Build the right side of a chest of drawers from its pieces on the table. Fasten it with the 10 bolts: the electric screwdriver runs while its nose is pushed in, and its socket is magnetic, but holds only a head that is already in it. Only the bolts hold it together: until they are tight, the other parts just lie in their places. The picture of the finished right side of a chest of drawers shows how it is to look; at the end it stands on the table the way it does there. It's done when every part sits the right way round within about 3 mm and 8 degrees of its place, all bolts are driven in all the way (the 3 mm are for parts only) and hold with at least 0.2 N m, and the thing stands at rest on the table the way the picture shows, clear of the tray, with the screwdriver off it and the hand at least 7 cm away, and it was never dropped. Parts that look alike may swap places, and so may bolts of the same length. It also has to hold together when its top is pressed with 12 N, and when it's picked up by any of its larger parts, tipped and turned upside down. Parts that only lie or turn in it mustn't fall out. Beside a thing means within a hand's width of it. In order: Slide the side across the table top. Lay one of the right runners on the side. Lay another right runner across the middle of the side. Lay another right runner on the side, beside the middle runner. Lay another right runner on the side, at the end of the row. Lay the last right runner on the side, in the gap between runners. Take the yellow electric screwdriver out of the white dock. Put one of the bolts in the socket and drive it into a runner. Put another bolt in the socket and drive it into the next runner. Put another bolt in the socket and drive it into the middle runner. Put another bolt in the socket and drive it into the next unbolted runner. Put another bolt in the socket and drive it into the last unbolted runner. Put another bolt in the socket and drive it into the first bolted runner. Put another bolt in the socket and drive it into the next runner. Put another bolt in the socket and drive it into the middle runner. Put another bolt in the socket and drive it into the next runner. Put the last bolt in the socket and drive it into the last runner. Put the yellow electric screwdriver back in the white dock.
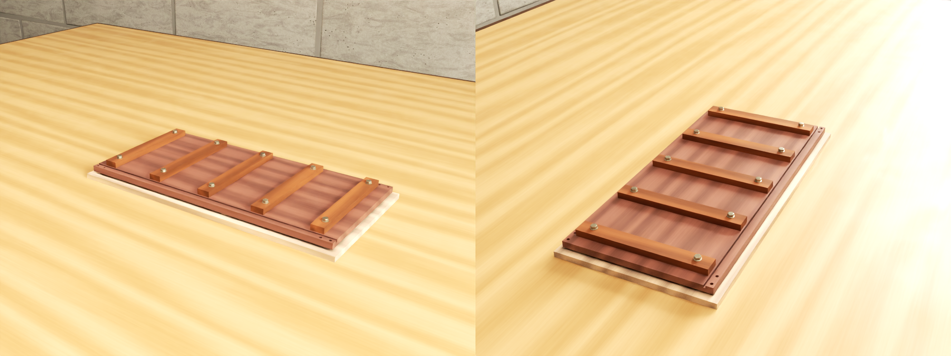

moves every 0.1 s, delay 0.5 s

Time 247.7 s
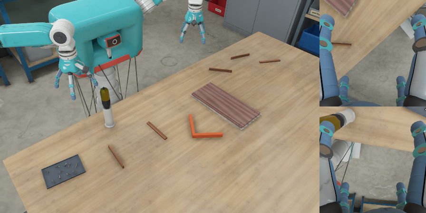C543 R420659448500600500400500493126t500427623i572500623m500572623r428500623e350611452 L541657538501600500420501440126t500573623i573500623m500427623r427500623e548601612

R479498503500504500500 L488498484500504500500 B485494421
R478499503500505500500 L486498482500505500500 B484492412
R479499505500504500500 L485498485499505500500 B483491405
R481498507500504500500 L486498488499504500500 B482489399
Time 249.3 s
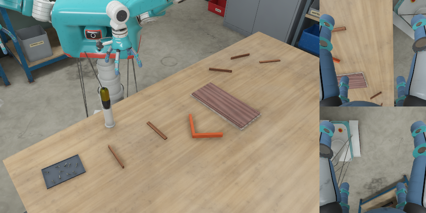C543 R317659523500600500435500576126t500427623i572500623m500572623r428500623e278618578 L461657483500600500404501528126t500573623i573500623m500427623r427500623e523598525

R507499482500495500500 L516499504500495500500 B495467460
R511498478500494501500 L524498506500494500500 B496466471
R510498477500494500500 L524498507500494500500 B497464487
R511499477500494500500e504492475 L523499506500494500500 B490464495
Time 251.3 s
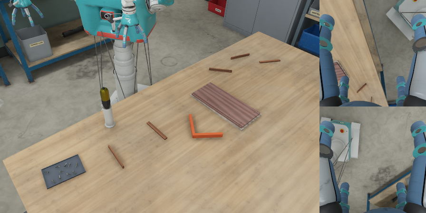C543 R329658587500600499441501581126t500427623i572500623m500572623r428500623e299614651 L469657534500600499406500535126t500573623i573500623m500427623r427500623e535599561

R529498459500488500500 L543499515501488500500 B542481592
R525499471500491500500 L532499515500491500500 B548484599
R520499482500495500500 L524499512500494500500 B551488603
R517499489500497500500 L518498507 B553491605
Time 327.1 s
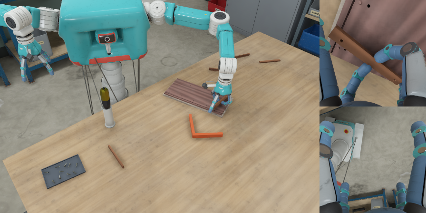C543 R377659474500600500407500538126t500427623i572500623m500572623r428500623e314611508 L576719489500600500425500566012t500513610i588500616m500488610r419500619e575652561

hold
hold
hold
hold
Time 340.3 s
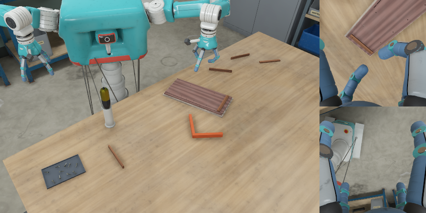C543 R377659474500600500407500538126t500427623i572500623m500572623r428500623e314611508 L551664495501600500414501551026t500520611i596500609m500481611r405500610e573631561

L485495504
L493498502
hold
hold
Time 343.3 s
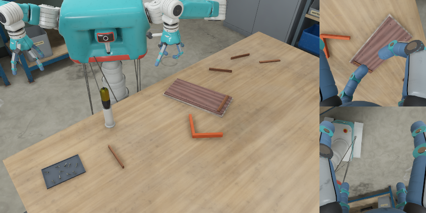C543 R363659486500600500413500550126t500427623i572500623m500572623r428500623e304612527 L511658493500600500422500562026t500520611i596500609m500481611r405500610e563626539

R491499509 L488499498500502500500 B483489401
R495498504 L493498500 B484487406
R498498499 L500498502 B486485412
R500499493500498500500 L505499503500498500500 B488483421
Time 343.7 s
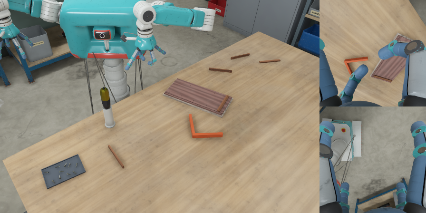C543 R339659513500600500428500570126t500427623i572500623m500572623r428500623e292614567 L485658483500600500440501580026t500520611i596500609m500481611r405500610e545626516

R503499488500496500500 L511499504500496500500 B490481436
R507498481500495501500 L520499504500495500500 B492479452
R509498476500494501500 L526499504500494500500 B495478468
R509499473500493500500 L527499505500493500500 B495477484
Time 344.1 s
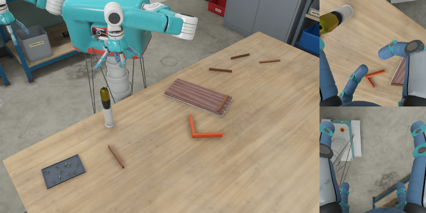C543 R324659544500600500447500585126t500427623i572500623m500572623r428500623e292615607 L458658480500600500461500592026t500520611i596500609m500481611r405500610e525626498

R510499472500493499500 L527499505500493500500 B488476497
R511497479500494500500 L525497506500494501500 B477476497
R508496495 L513496507 B466479482
R499498508499501500500 L496497503500501500500 B457480477
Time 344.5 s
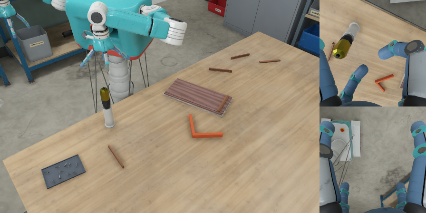C543 R320659559500600500456500590126t500427623i572500623m500572623r428500623e297614626 L447658482500600499471501596026t500520611i596500609m500481611r405500610e515626489

R496500509 L491499499500502499500 B449481477
R499499506 L496499498 B442482477
R502497504500501500500 B436484477
R502498502 L502498501 B431485477
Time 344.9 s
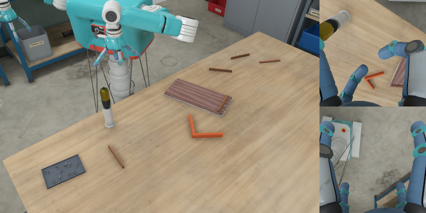C543 R325659550500600501448499585126t500427623i572500623m500572623r428500623e298613617 L458658485500600500461500592026t500520611i596500609m500481611r405500610e529626499

R502499501 L502499500500501500500 B428486477
R503499500 L503499500 B428487477
R503498499 L503499500 B430488477
R503498499 L503498500 B433489477
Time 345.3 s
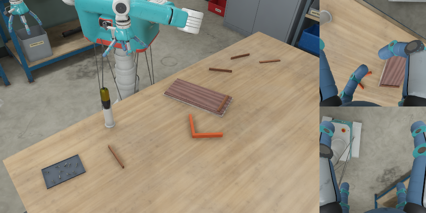C543 R334659570500600500447500585126t500427623i572500623m500572623r428500623e306613637 L467658505500600500461500592026t500520611i596500609m500481611r405500610e535626516

R503498499 L503498498 B438490478
R503499499 L503498499 B444491478
R502499498 L502499499 B452492478
R502499498 L502499499 B462492478
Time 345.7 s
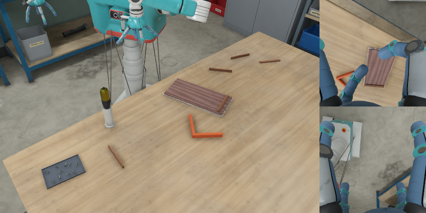C543 R346659597500600500448500586126t500427623i572500623m500572623r428500623e317613662 L479658532500600500462500592026t500520611i596500609m500481611r405500610e547626543

L501499498 B473492478
R501499498 L501499498 B484492477
R501499498 L501499498 B493492481
R503499495500499500500 L506498500500498500500 B499492495
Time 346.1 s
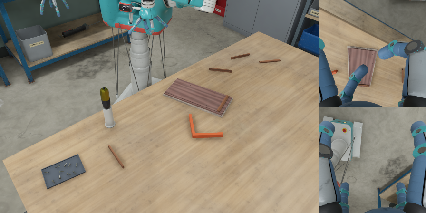C543 R357659619500600500448500585126t500427623i572500623m500572623r428500623e327613684 L490658554500600500462500592026t500520611i596500609m500481611r405500610e558626566

R507499486500496500500e504495486 L516499502500496500500 B504491513
R512498479500494501500 L525499506500494500500e524496514 B508491528
R514497474499493500500 L529498507500493500500 B512492544
R516498473499493500500 L530498509500493500500 B516493559
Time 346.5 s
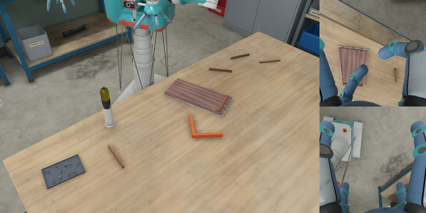C543 R361659630500600500449500586126t500427623i572500623m500572623r428500623e331612695 L493658563500600500463501593026t500520611i596500609m500481611r405500610e561626575

R517499476500493500500 L529499509500493500500 B519495569
R517499479500494500500 L525499507500494500500 B522497578
R516498484500495500500 L522498508500495500500 B526499584
R514499488500496500500 L518499507501497500500 B529502588
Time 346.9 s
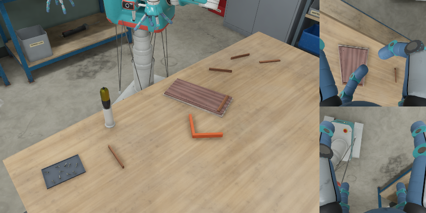C543 R362659623500600500446500584126t500427623i572500623m500572623r428500623e332611688 L497658561500600500459501591026t500520611i596500609m500481611r405500610e565626575

R513499491500497500500 L514499505500497500500 B532505591
R512499495 L512498504 B535507591
R508498499 L508499501 B537510583
R501498503500501500500 L501499497501501500500 B538512575
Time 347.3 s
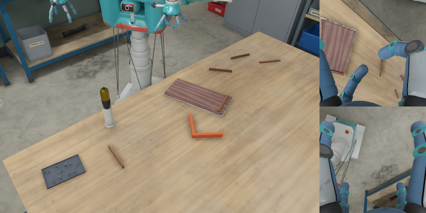C543 R374659592500600500428500569126t500427623i572500623m500572623r428500623e333610650 L520658563500600499439501579026t500520611i596500609m500481611r405500610e584624590

R496498506500503500500 L498499492500503500500 B539515565
R492499506500504500500 L497499489500504500500 B539517561
R494499505 L499498492 B538519561
R499498504500501500500 L501498496500502500500 B538522559
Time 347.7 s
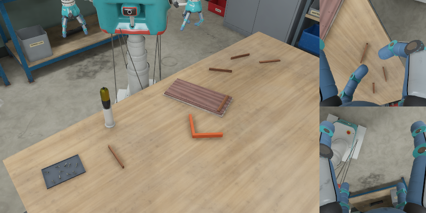C543 R400659556500600500411500545126t500427623i572500623m500572623r428500623e343610600 L547658571501600499418501558026t500520611i596500609m500481611r405500610e600623618

R502498504500501500500 L503499498 B536523556
R501499503 L503499498500501500500 B533525553
R498499504499502500500 L502498498500501500500 B531527548
R496498504 L502498496500502500500 B529530541
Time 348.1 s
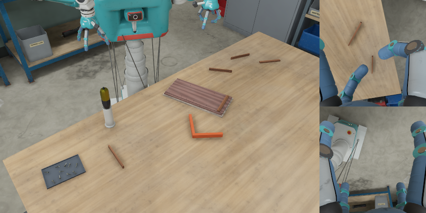C543 R424659531500600500403500525126t500427623i572500623m500572623r428500623e360609554 L565658577501600500408501540026t500520611i596500609m500481611r405500610e605624636

R496498503500502500500 L503499493500502500500 B525531538
R495498503500503500500 L502499493500502500500 B522533532
R493498504500503500500 L501498493500503500500 B519535523
R490499502500503500500 L500498490500504500500 B515536515
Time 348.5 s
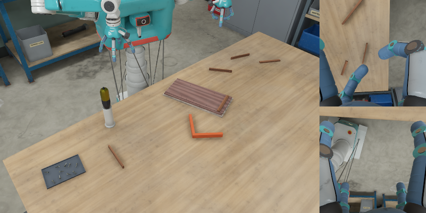C543 R458659508500600500400500501126t500427623i572500623m500572623r428500623e387609517 L584658585501600500401501517026t500520611i596500609m500481611r405500610e606624651

R488499502500503500500 L500498489500503500500 B510537508
R487498503500504500500 L499498489500503499500 B506539499
R486497503500504500500 L499498488499504499500 B503540491
R485498501500504500500e486498503 L498499486500504500500
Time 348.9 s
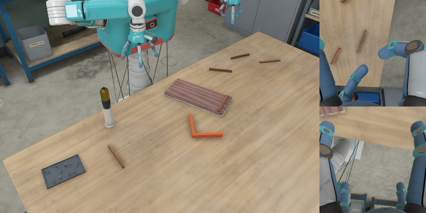C543 R482659497500600500401500487126t500427623i572500623m500572623r428500623e410609493 L596658592500600500400500502026t500520611i596500609m500481611r405500610e606625661

R489499500 L497498490500503500500
R498498501500500499500 L498498501500500500500
R510499502500497500500 L502499513499497500500
R512499502 L503500514500497500500
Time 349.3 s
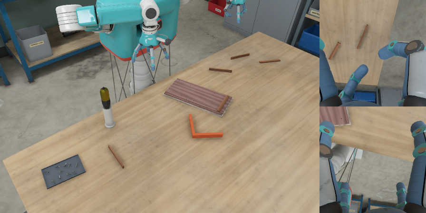C543 R491659493500600500401500484126t500427623i572500623m500572623r428500623e420609483 L601658592500600500400500499026t500520611i596500609m500481611r405500610e606626662

R504499501 L500498507
R496498500 L498498498500501500500
R494498500500501500500 L498498494
R496499500
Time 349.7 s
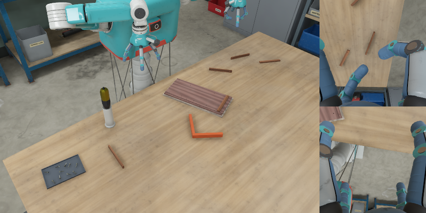C543 R483659493500600500400500491126t500427623i572500623m500572623r428500623e411609487 L600657584500600500400500506026t500520611i596500609m500481611r405500610e609626653

R498499500 L500499498
R500498501 L499498501 B500500500
hold
hold
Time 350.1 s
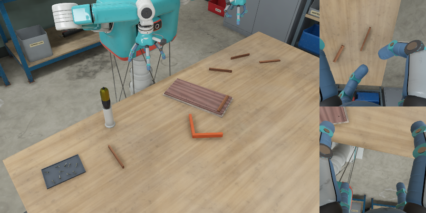C543 R487659493500600500401500487126t500427623i572500623m500572623r428500623e416609485 L601658589500600500400500502026t500520611i596500609m500481611r405500610e608626658

hold
hold
hold
hold
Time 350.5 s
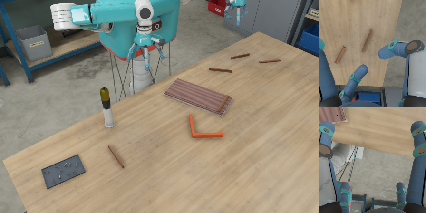C543 R486659493500600500401500488126t500427623i572500623m500572623r428500623e415609485 L601658588500600500400500503026t500520611i596500609m500481611r405500610e608626657

hold
hold
B507500500
B518500500
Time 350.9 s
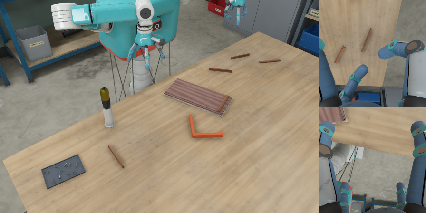C543 R487659493500600500401500488126t500427623i572500623m500572623r428500623e415609485 L601658588500600500400500503026t500520611i596500609m500481611r405500610e608626657

L502500498 B524500498
R500500497 L502501496 B519500496
R495498500 L498498498500501500500
L495495502
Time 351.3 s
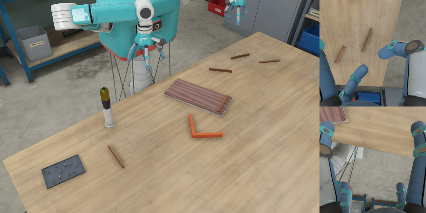C543 R487659493500600500401500488126t500427623i572500623m500572623r428500623e416609485 L601658588500600500400500503026t500520611i596500609m500481611r405500610e608626657

R498497504 L497497503
R504500500 L502500501500499500500
L502500502
R500498501
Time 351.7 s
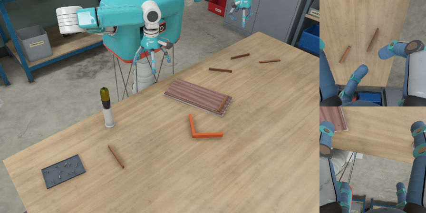C543 R493659487500600500401500487126t500427623i572500623m500572623r428500623e421609479 L606658583500600500400500502026t500520611i596500609m500481611r405500610e613626651

hold
hold
hold
hold
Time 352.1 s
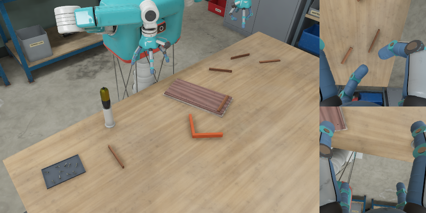C543 R492659487500600500401500488126t500427623i572500623m500572623r428500623e421609479 L606658581500600500400500503026t500520611i596500609m500481611r405500610e614626650

B500500500
hold
hold
hold
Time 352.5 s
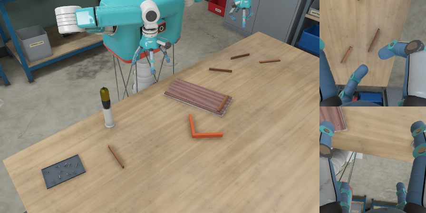C543 R492659487500600500401500488126t500427623i572500623m500572623r428500623e421609479 L606658582500600500400500503026t500520611i596500609m500481611r405500610e614626651

hold
hold
hold
hold
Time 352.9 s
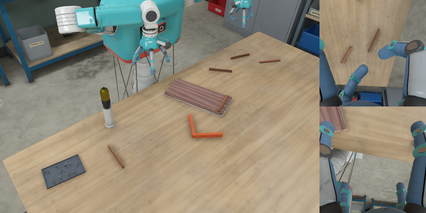C543 R492659487500600500401500488126t500427623i572500623m500572623r428500623e421609479 L606658582500600500400500503026t500520611i596500609m500481611r405500610e614626651

hold
hold
hold
hold
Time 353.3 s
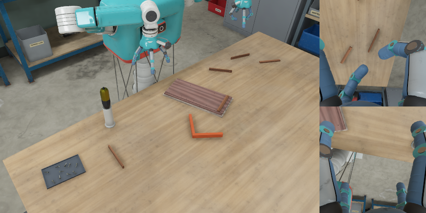C543 R492659487500600500401500488126t500427623i572500623m500572623r428500623e421609479 L606658582500600500400500503026t500520611i596500609m500481611r405500610e614626651

hold
hold
hold
hold
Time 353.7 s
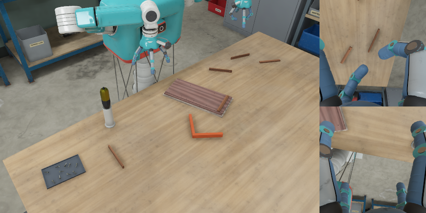C543 R492659487500600500401500488126t500427623i572500623m500572623r428500623e421609479 L606658582500600500400500503026t500520611i596500609m500481611r405500610e614626651

hold
L499499500t500501500m500499500
L498503499500497500500
L497507497500493500500
L495515494500487500500
L493523490500480500500
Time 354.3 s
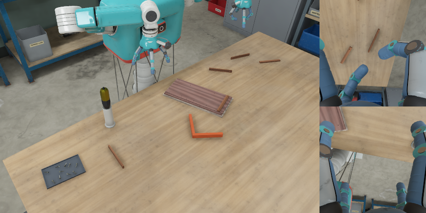C543 R492659487500600500401500488126t500427623i572500623m500572623r428500623e421609479 L606658582500600500400500503026t500520611i596500609m500481611r405500610e614626650

L491530487500475500500
L489534485500471500500
L489536484500469500500
L490538484500469500500
